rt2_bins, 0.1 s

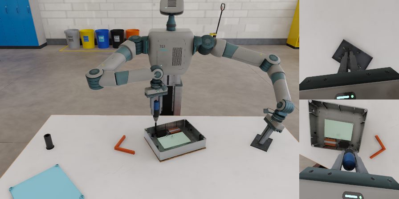R 415 -98 197, 0 0 -100, 40 -92 0, 37. L 470 559 22, 1 -32 -95, -100 -5 0, 7. Base. Camera 1604 -110 896, -89 -2 -46, -2 100 -1

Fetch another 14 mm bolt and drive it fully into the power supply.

0 128 128 128 128 128 128 255 128 128 128 128 128 128 238 128 128 128
